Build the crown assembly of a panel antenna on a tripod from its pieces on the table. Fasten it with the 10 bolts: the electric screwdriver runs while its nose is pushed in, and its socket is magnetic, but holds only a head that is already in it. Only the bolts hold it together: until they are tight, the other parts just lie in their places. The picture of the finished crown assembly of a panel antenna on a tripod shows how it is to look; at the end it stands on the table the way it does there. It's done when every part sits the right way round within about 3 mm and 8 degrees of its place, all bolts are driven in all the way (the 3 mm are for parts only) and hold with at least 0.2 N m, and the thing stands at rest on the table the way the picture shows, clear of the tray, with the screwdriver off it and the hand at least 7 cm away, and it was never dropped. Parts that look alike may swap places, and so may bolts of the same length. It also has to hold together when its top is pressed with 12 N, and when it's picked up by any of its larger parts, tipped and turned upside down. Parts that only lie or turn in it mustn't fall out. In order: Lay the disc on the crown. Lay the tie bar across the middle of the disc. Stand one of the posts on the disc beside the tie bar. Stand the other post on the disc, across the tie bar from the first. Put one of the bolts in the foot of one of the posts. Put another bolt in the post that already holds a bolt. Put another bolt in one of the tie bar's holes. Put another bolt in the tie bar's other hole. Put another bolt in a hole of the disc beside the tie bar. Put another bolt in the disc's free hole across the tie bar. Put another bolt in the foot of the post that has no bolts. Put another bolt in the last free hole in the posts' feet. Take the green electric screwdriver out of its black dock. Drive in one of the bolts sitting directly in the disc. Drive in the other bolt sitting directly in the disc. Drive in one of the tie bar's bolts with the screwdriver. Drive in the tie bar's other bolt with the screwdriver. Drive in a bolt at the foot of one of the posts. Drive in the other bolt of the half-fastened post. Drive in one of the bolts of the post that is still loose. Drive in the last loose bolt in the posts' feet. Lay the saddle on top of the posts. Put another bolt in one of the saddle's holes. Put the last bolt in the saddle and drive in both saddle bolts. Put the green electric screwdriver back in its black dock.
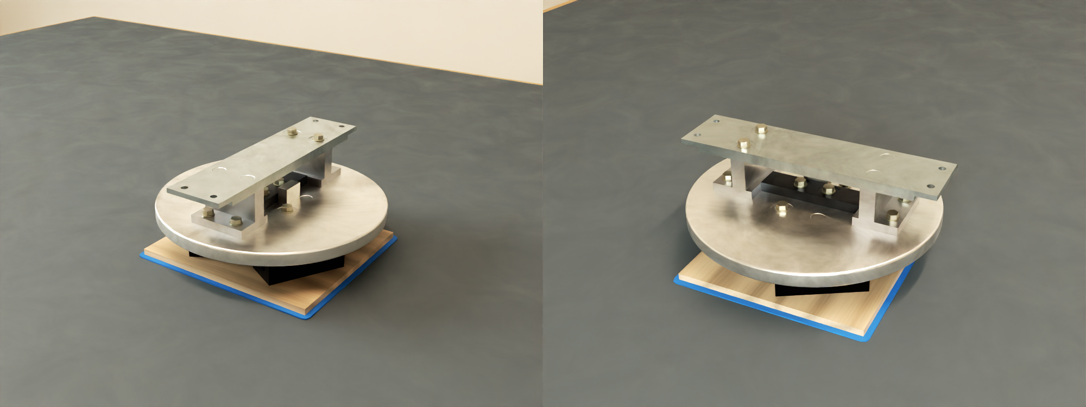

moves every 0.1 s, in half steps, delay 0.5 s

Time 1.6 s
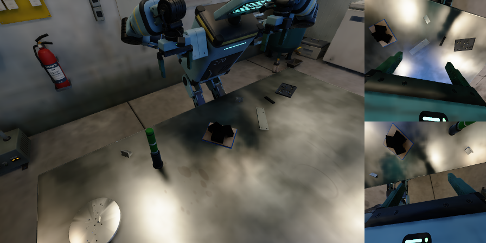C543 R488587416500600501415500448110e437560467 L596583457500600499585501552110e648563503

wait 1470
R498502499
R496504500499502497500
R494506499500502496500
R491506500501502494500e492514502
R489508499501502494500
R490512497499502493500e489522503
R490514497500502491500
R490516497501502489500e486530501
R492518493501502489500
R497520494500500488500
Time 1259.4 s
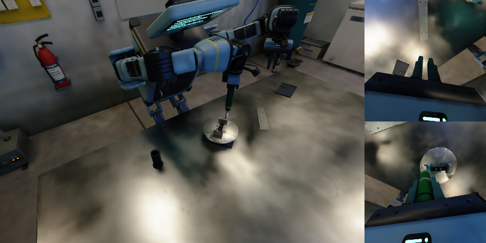C543 R546624419499600500479500402029e476566387 L602608457500600500409500542013e613579529

hold
hold
hold
R501508498
hold
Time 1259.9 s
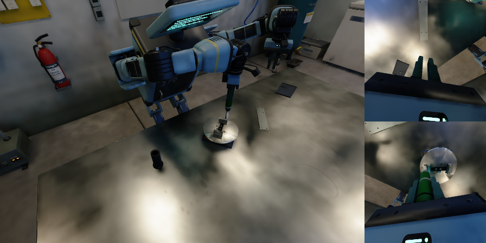C543 R546624419499600500479500402029e476566387 L602608457500600500409500542013e613579529

hold
hold
hold
hold
hold
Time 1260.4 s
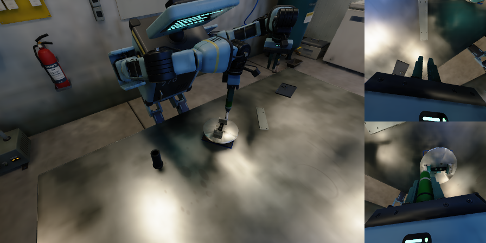C543 R546624419499600500479500402029e476566387 L602608457500600500409500542013e613579529

hold
hold
hold
hold
hold
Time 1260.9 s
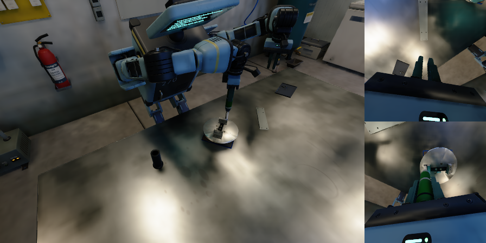C543 R546624419498600501479500402029e476566387 L602608457500600500409500542013e613579529

hold
hold
hold
hold
hold
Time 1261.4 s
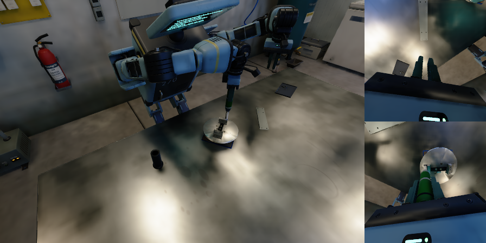C543 R546624419498600501479500402029e476566387 L602608457500600500409500542013e613579529

hold
hold
hold
hold
hold
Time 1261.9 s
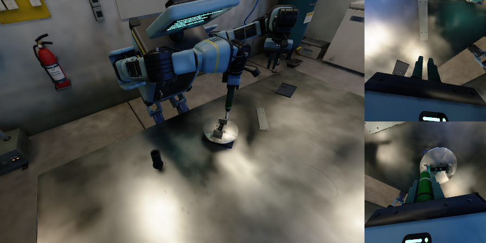C543 R546624419498600501479500402029e476566387 L602608457500600500409500542013e613579529

hold
hold
hold
hold
hold
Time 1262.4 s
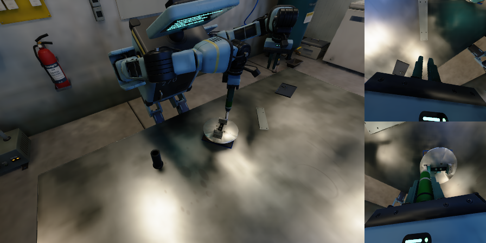C543 R546624419498600501479500402029e476566387 L602608457500600500409500542013e613579529

hold
hold
hold
hold
hold
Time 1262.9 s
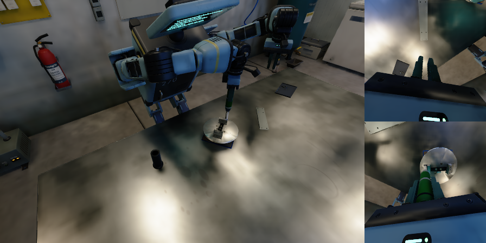C543 R546624419498600501479500402029e476566387 L602608457500600500409500542013e613579529

hold
hold
hold
hold
hold
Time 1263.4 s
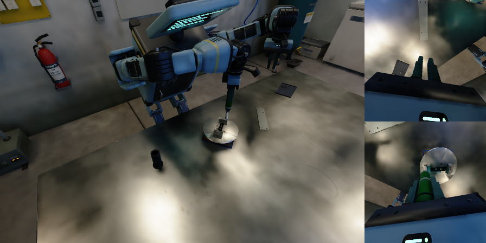C543 R546624419498600501479500402029e476566387 L602608457500600500409500542013e613579529

hold
R500508500
hold
hold
hold
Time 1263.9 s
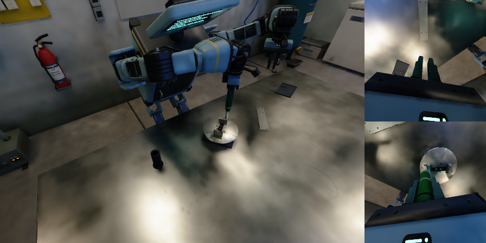C543 R546624419498600501479500402029e476566387 L602608457500600500409500542013e613579529

hold
hold
hold
hold
hold
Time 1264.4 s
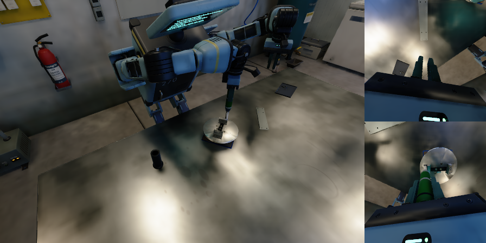C543 R546624419499600500479500402029e476566387 L602608457500600500409500542013e613579529

hold
hold
hold
hold
hold
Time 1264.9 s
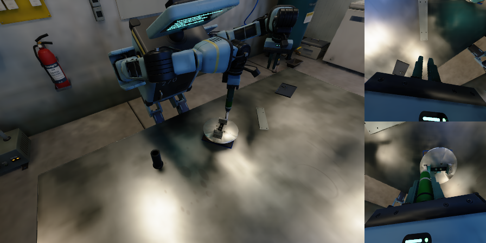C543 R546624419499600500479500402029e476566387 L602608457500600500409500542013e613579529

hold
hold
hold
hold
hold
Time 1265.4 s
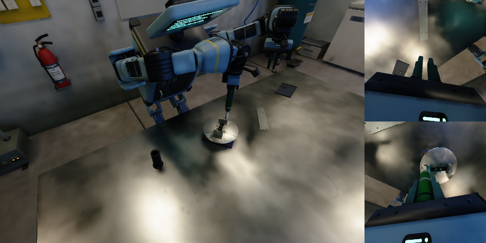C543 R546624419499600501479500402029e476566387 L602608457500600500409500542013e613579529

hold
hold
hold
hold
R500506500
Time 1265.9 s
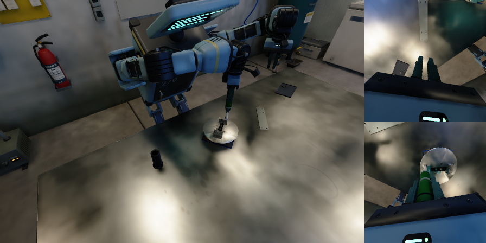C543 R546624419499600500479500402029e476566387 L602608457500600500409500542013e613579529

R500502500
R500494500
R498486499
R497478500
R493466502
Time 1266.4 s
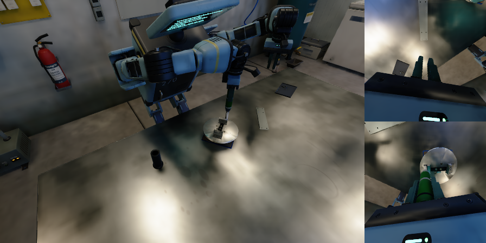C543 R546624419499600500479500402029e476566387 L602608457500600500409500542013e613579529

R488468506e492478504
R484478508
R481490509
R481502509
R484510508
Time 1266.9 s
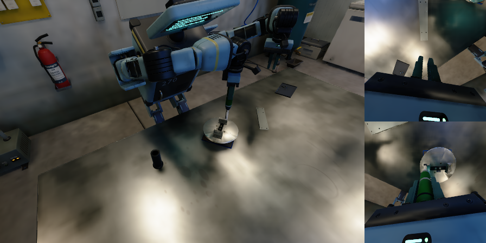C543 R546621419499600500479500402029e476565387 L602608457500600500409500542013e613579529

R492512504
R499512502
R500508500
R499506502
R499506502
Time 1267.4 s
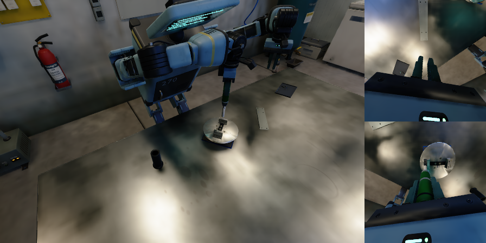C543 R541618421499600500479500402029e473562386 L602608457500600500409500542013e613579529

R500506500
R501506498
R503506500
R502502501
hold
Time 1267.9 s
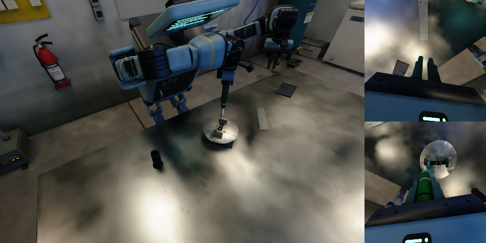C543 R541620422499600500479500402029e473563386 L602608457500600500409500542013e613579529

R500502500
R500504500
hold
R500504500
hold
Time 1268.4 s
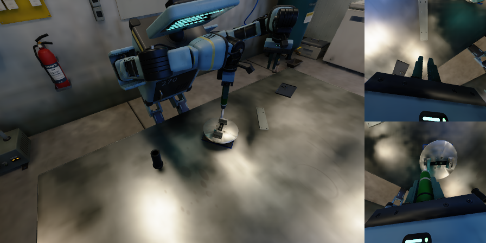C543 R541622422498600500479500402029e473564386 L602608457500600500409500542013e613579529

hold
R500504497
hold
R498506499
R500506500
R500506500
hold
R500506500
R500508500
hold
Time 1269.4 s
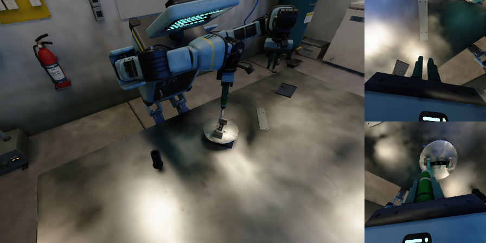C543 R541622421499600501479500402029e473564385 L602608457500600500409500542013e613579529

hold
hold
hold
hold
R498508499
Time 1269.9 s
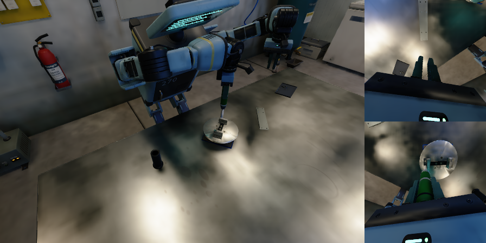C543 R541622421499600500479500402029e473564385 L602608457500600500409500542013e613579529

R500508497
R501508498
hold
hold
hold
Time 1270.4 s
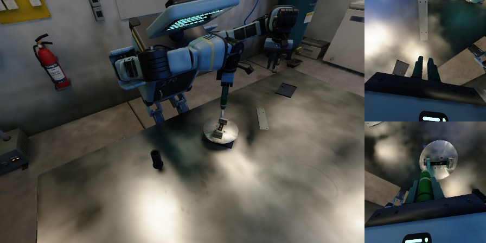C543 R541623421499600500479500402029e473564385 L602608457500600500409500542013e613579529

R500508500
hold
hold
hold
hold
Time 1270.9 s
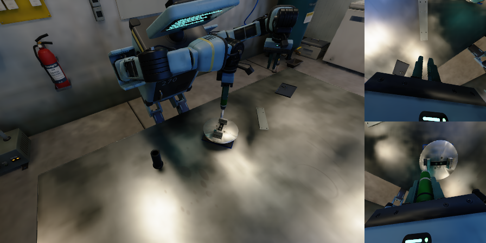C543 R541623421499600500479500402029e473565385 L602608457500600500409500542013e613579529

R500508500
hold
hold
hold
R500508500
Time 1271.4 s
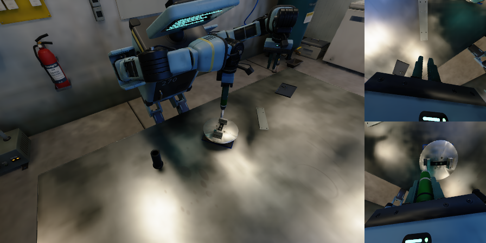C543 R541623421499600500479500402029e473565385 L602608457500600500409500542013e613579529

hold
hold
hold
hold
hold
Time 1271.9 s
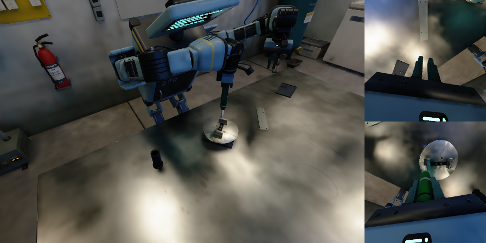C543 R541623421499600500479500402029e473565385 L602608457500600500409500542013e613579529

R501508498
hold
hold
hold
hold
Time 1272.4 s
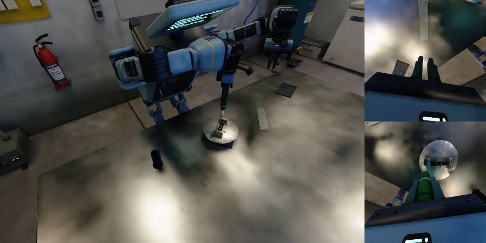C543 R541624421499600500479500402029e473565385 L602608457500600500409500542013e613579529

R500508500
hold
hold
hold
hold
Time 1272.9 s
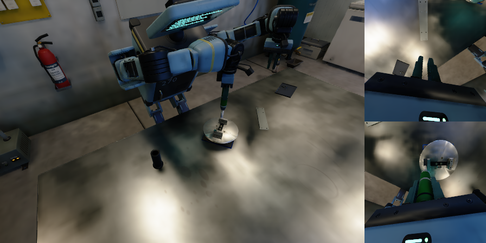C543 R541624421498600500479500402029e473565385 L602608457500600500409500542013e613579529

R500508500
hold
hold
hold
hold
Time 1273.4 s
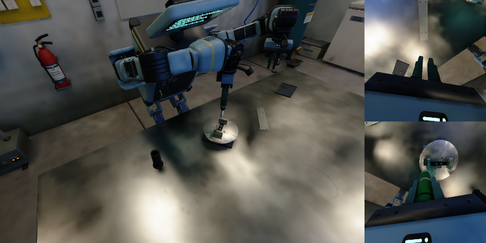C543 R541624421499600500479500402029e473565385 L602608457500600500409500542013e613579529

hold
hold
hold
hold
hold
hold
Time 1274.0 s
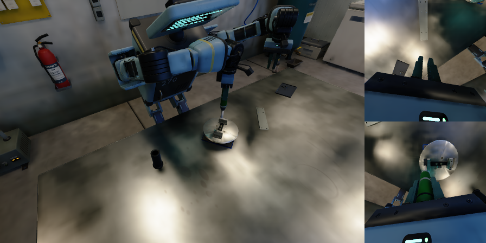C543 R541624421499600500479500402029e473565385 L602608457500600500409500542013e613579529

hold
hold
hold
hold
hold
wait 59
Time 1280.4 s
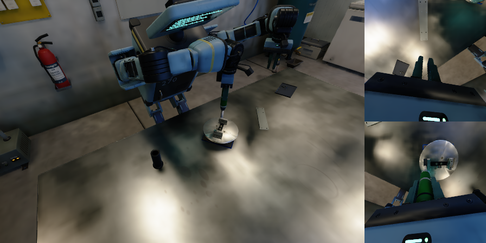C543 R541624421499600500479500402029e473565385 L602608457500600500409500542013e613579529

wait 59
R500506500 L500504497
R500498500e498492503 L500512493500498500500
R498488499 L499524484500496500500
R498476499 L496542475500492500500
R498456499 L492560464500488500540
R495442496 L492578457500486500540
R486440492 L496590452500486500540e506510465
R473446483e468472493 L496596455500486500528
R456454472 L495596459498486499500
R438462462 L493598462498488499500
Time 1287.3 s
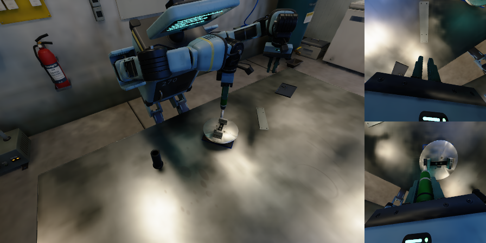C543 R541623421499600500479500402029e472563385 L601612454500600500408500540013e614580527

R424470451e422490465 L492598467500490500500
R416474448 L497588470499490502500
R415476450 L501578476497492500500
R418478452e422530460 L501564486498494499500
R418482449 L500550493
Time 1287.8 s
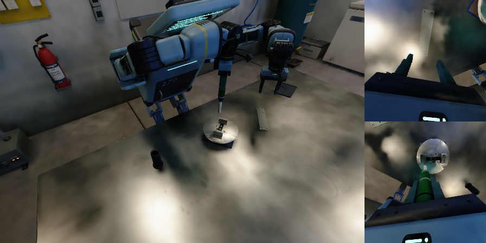C543 R535607418499600500479500402029e465557384 L600638441500600501404500527061e615583517

R416488445 L502532497
R416488445 L500518500
R418492447
R418496447
R416498446
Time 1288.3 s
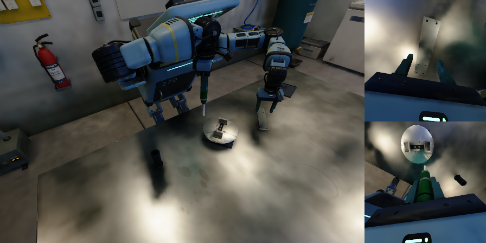C543 R515601406499600500479500402029e443558374 L599659434500600501402500519061e616591508

R416498448
R415502447e413526510
R416506446
R418510447
R418514447
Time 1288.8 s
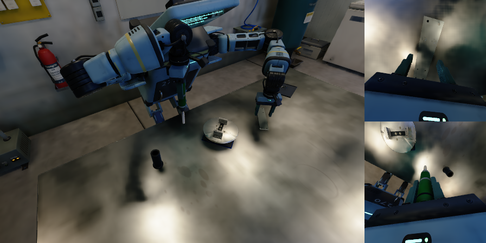C543 R490598389499600500479500402029e419565369 L599666434500600501402500518061e616593507

R418516447e425530527
R420514451
R432510457
R446508465
R463506476
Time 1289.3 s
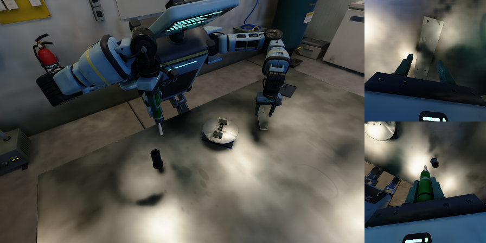C543 R469599376499600500479500402029e395574372 L599665434500600501402500518061e616593507

R478502486
R490500493
hold
hold
hold
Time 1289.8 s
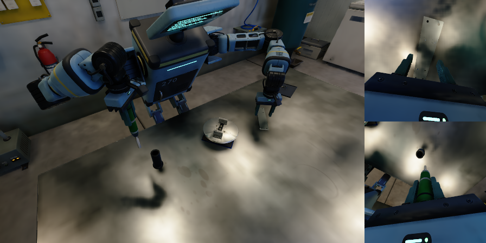C543 R447604362499600501479500402029e379582379 L599665434500600501402500518061e616593507

hold
hold
hold
hold
hold
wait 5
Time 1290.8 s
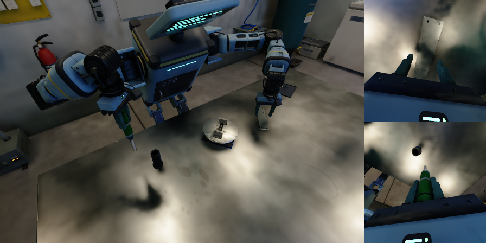C543 R444604360499600500479500402029e377583380 L599665434500600501402500518061e616593507

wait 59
L500504500
L500510500
L502518501
L502522501e499500494
L502522501
L500518500
L500512500
hold
R500498500498498499500
L500500500500500500460
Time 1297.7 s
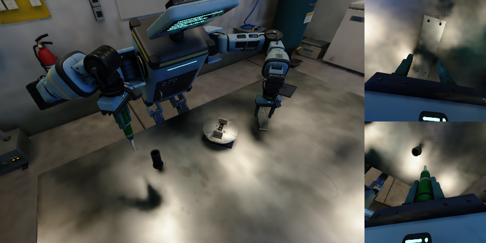C543 R444604360499600501479500402029e377582380 L599668434500600501402500518061e616593507

R500498500500500500500 L500500500500500500460
L500500500500500500460
L500500500500498500490
L500500500500498500490
L500500500500500500490
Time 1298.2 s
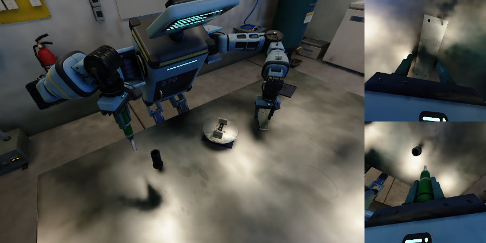C543 R444604360499600500479500402029e377582380 L599671434500600501402500518061e616594506

hold
hold
hold
hold
hold
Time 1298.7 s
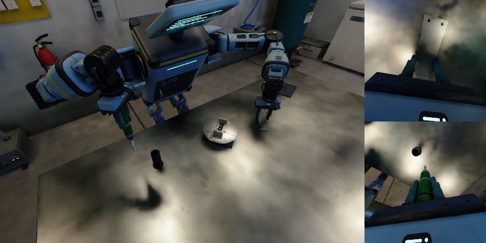C543 R444604360499600500479500402029e377582380 L599671434500600501402500518043e616594506

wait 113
L499498502
L499492502
L500480500
L500468497500502500500
L497458498500508500500
L488454496500520500500
L477454491500534500500
L469458485500550500500
L461466482502562501500e496480472
L455470480500572500500
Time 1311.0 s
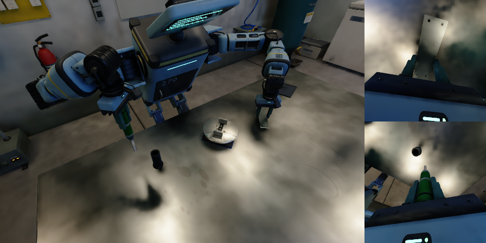C543 R444604360499600500479500402029e377582380 L599669434500600501402500518043e616593507

L451472479500576500500
L450474480502576501500
L451472479500574500500e492484464
Re501506498 L451476479500574500500
L449478478499576502500e488486459
